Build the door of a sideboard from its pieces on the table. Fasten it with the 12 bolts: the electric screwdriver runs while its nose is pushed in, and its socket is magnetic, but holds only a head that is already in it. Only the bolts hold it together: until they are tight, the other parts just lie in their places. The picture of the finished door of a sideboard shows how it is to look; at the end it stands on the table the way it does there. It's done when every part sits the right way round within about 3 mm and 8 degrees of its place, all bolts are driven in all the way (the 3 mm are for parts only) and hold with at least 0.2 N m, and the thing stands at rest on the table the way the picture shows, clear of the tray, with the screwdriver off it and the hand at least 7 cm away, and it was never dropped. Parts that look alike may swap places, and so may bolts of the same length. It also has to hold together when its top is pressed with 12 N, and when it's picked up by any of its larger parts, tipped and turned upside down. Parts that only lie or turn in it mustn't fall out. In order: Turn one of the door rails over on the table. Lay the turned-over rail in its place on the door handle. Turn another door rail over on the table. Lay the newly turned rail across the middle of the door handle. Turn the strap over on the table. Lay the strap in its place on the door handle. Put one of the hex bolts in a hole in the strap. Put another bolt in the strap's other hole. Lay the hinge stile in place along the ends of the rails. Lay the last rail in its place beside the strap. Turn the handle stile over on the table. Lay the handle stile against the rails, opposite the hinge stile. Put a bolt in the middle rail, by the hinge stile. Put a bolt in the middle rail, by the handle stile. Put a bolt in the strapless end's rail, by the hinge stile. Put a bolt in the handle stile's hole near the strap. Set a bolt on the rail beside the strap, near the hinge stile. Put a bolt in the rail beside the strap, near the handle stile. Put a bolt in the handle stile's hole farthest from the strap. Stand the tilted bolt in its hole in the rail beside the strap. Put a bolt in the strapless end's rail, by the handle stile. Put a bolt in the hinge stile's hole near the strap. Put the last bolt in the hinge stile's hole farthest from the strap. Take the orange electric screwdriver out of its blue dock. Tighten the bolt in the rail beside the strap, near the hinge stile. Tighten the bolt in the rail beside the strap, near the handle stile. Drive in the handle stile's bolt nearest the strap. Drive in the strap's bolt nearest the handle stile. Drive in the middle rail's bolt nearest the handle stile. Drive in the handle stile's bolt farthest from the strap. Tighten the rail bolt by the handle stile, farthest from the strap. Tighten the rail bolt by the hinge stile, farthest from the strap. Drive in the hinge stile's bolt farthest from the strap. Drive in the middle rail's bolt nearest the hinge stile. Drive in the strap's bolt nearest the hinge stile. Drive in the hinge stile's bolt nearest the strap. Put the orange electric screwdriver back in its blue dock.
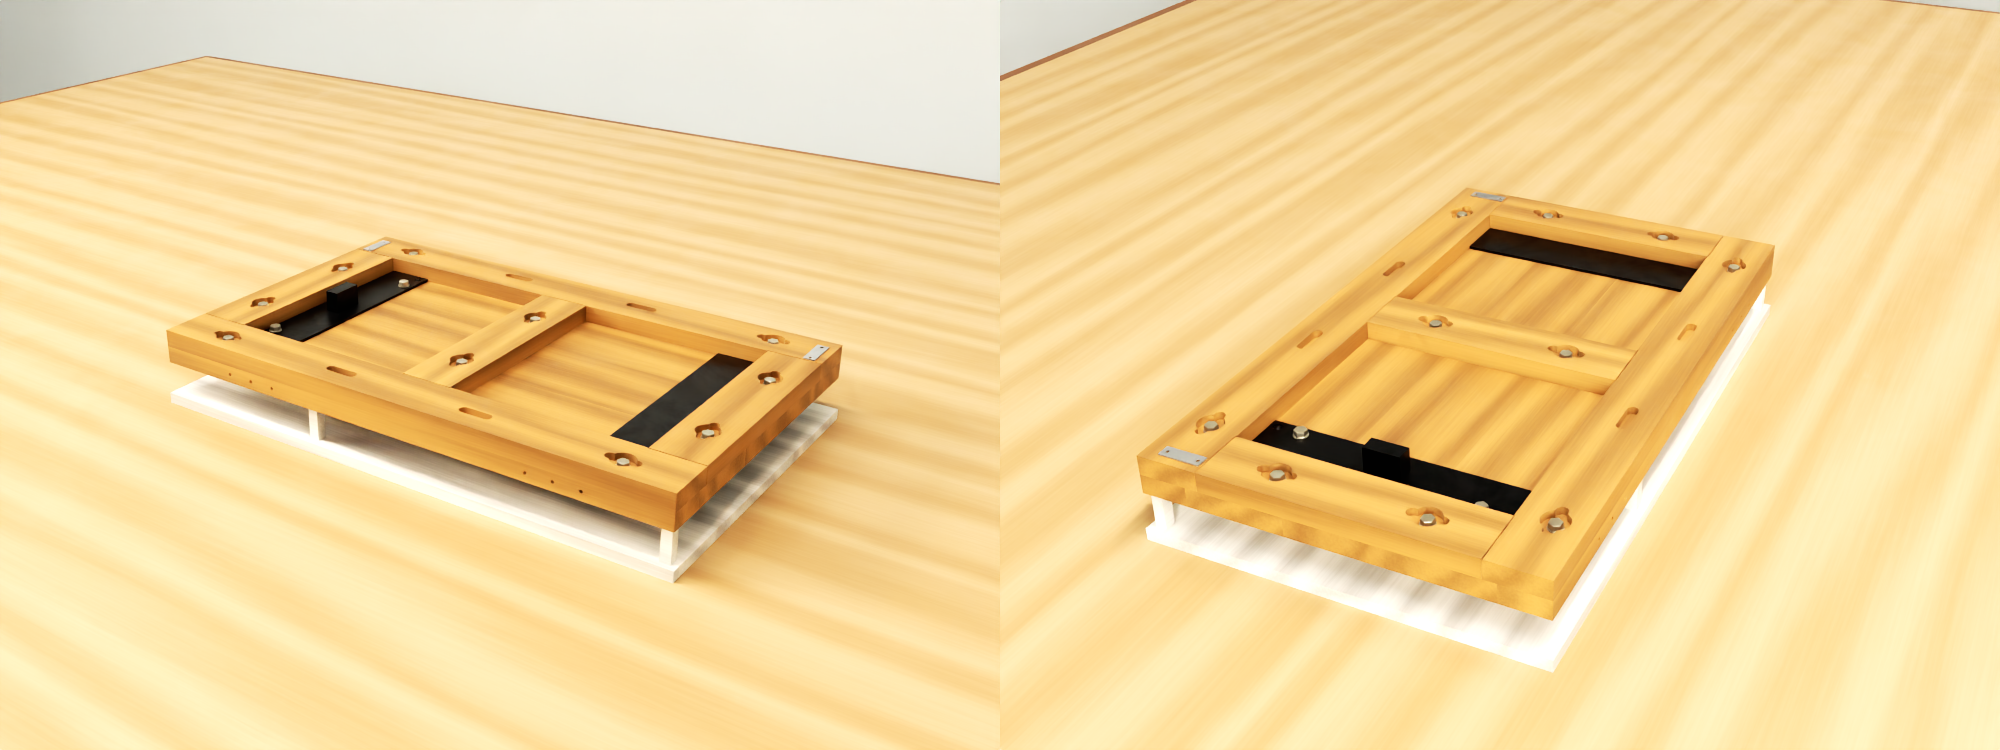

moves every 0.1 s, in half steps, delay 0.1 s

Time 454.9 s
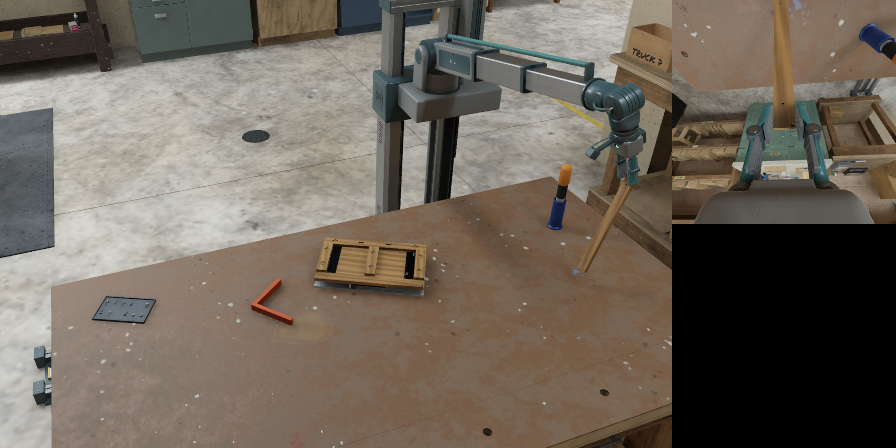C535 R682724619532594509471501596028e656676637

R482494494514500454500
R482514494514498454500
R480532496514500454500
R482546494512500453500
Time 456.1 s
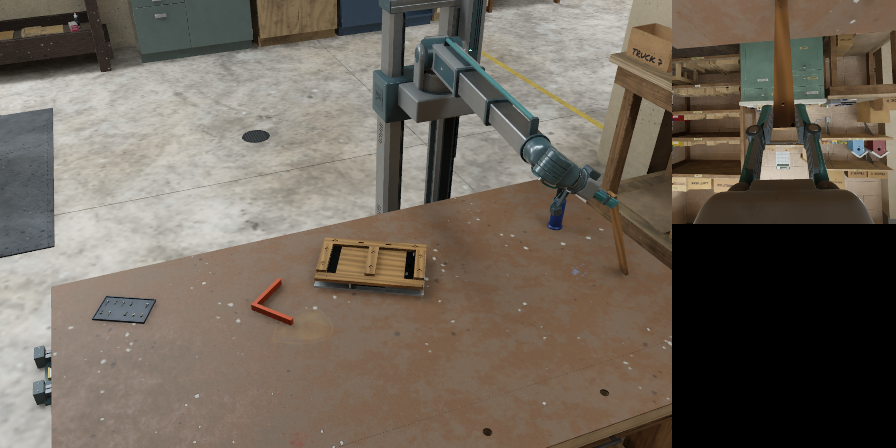C535 R667742614575562521472501596028e620708627

R417552473488500547500
R420558476487500550500
R422562479486500549500
R428568483488500547500
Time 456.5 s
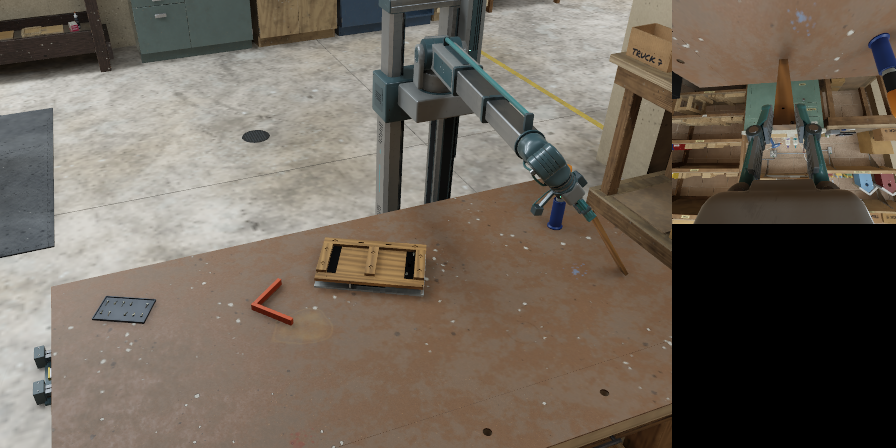C535 R654749610559579516472501596028e617706626

R430576483488500544500
R438582482488500544500
R441584480489500543500
R448586482490500540500
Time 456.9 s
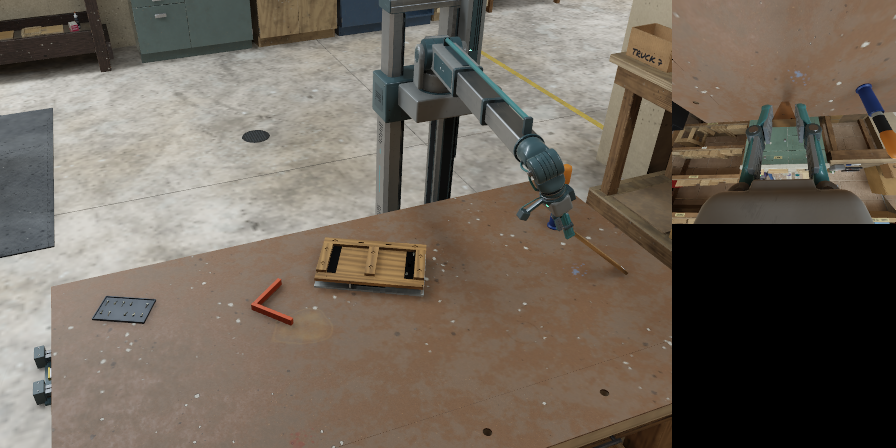C535 R643760607538592510472501596028e618710626

R453590485490500537500
R458592488490500535500
R463592490489500533500
R468594490492500528500
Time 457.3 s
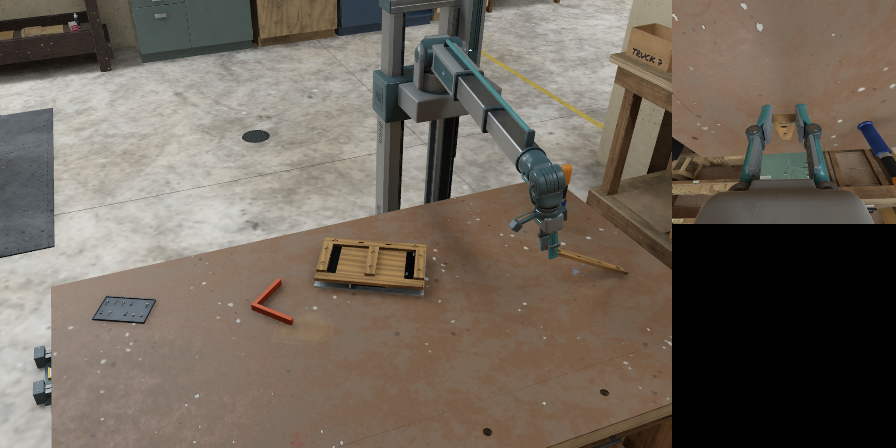C535 R634775604517598504472500596028e620719627

R474594491494500524500
R481586493496500517500
R486572496496500514500
R492556499
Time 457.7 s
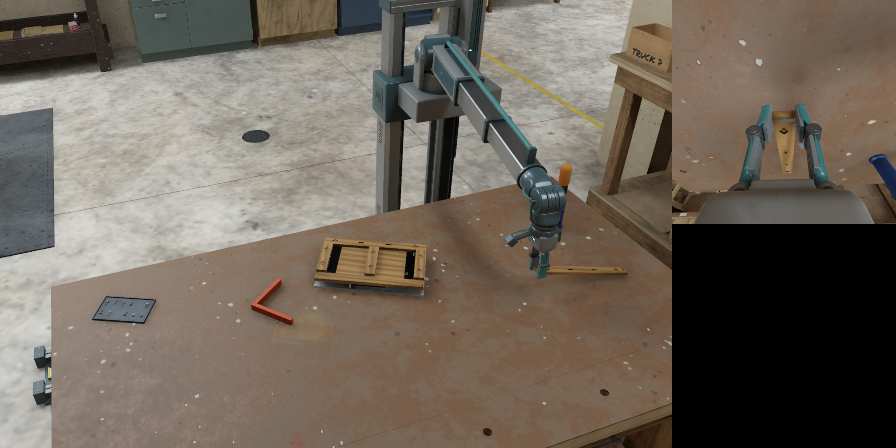C535 R629790603503600501472500596028e623733627

R494540500
R499532498
R500528500
R502526499
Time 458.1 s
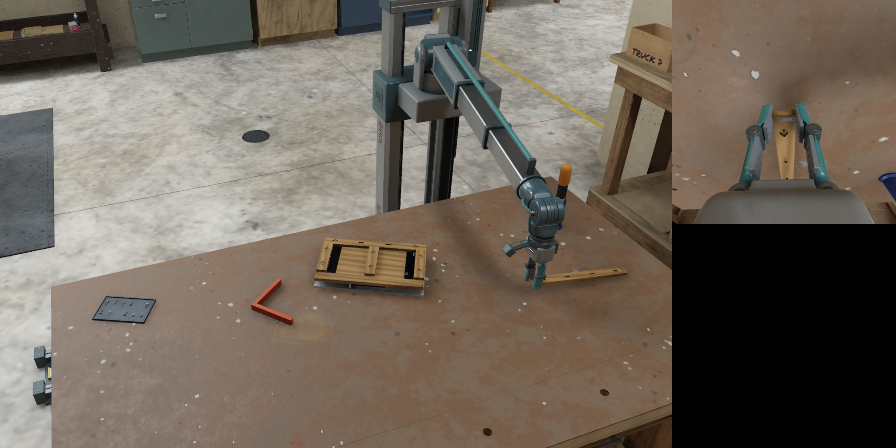C535 R628798603500600500472500596028e624740627

R502526499
R500524500
R500524500
R500520500
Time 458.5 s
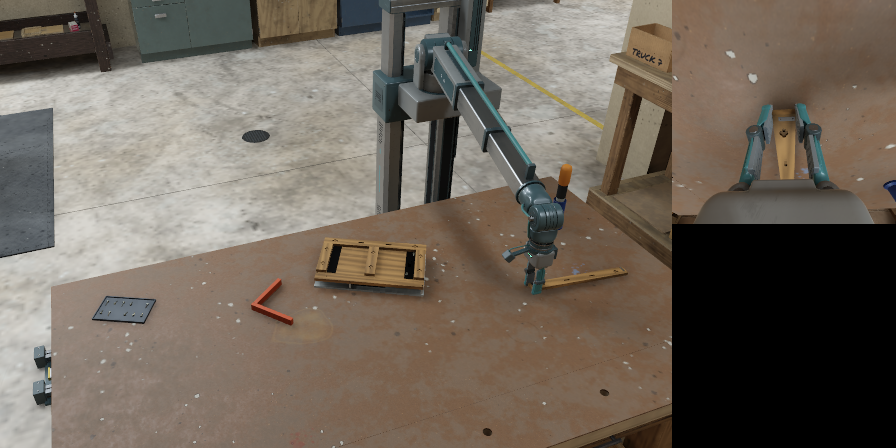C535 R628803602500600500472500596028e624744627

R500512500
hold
hold
R500500500500500503504
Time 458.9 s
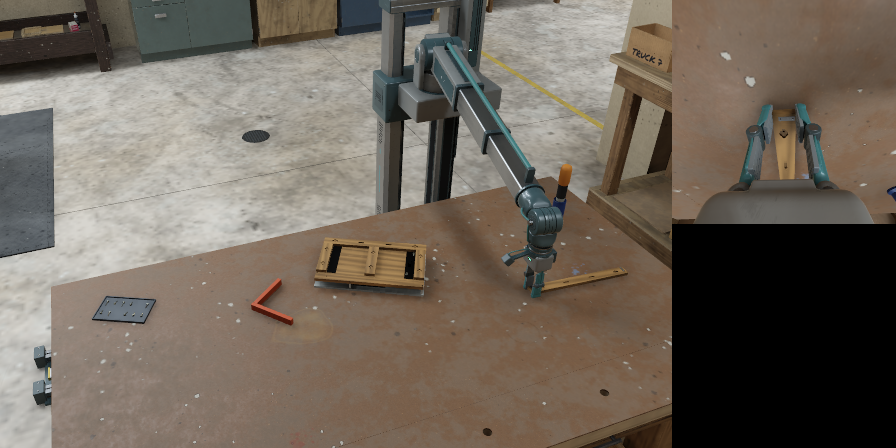C535 R628805602500600500472500596027e624746627

R500500500
hold
hold
hold
hold
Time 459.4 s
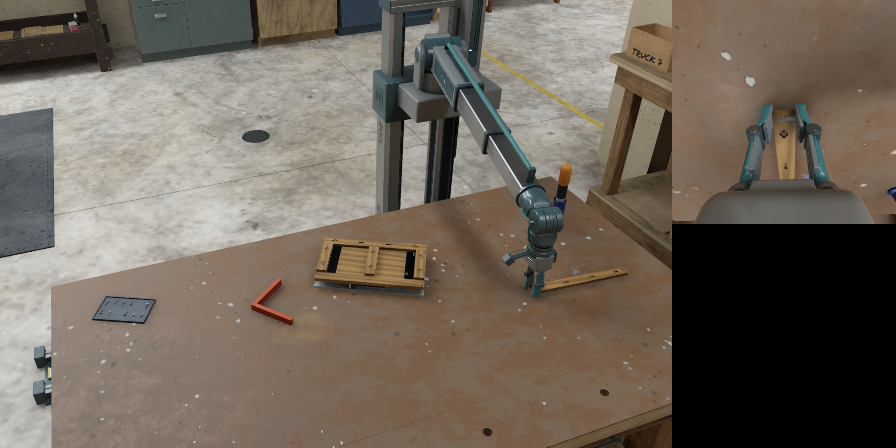C535 R628805602499600500472500596028e624746627

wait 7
R500500500499500498516
hold
hold
hold
R501492502
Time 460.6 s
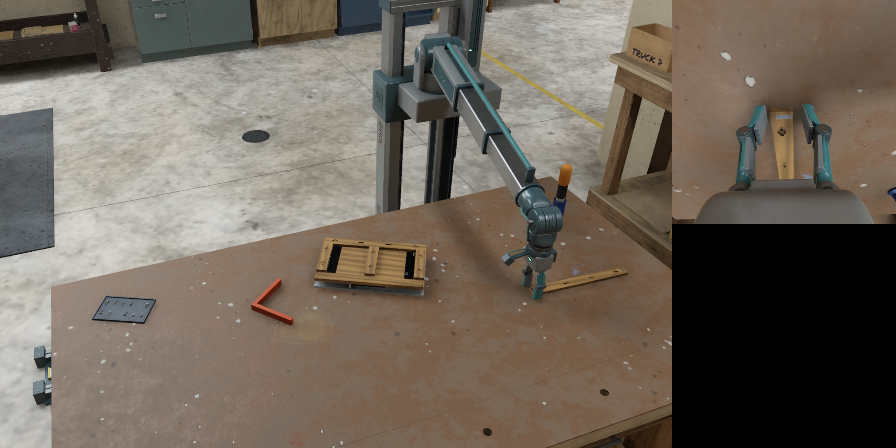C535 R628805602500600499472501596043e624746628

R505474503501500502500
R522462507
R554462514
R586470524
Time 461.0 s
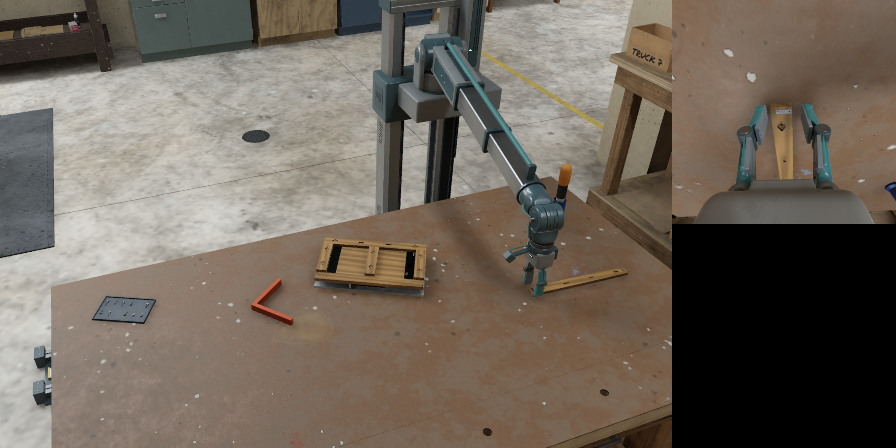C535 R629802603500600500472500596044e625743628

R610476530
R619476532
R624478531
R620480530
